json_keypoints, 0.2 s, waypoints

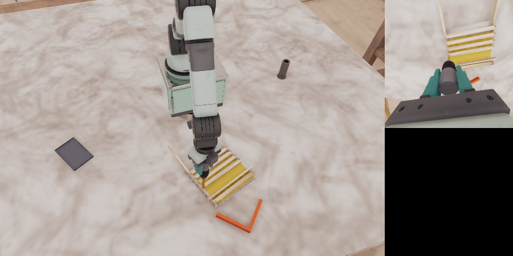R 449 -97 191, -1 1 -100, -36 93 2, 36. Camera 901 -280 1010, -59 19 -78, 30 95 0
{"arm": {"points": [450.3, -98.4, 311.0, 458.7, -122.9, 190.6, 438.7, -70.6, 191.5]}}

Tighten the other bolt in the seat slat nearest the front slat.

{"arm": {"points": [448.1, -94.4, 315.1, 450.7, -103.9, 195.1, 443.5, -85.0, 195.2]}}
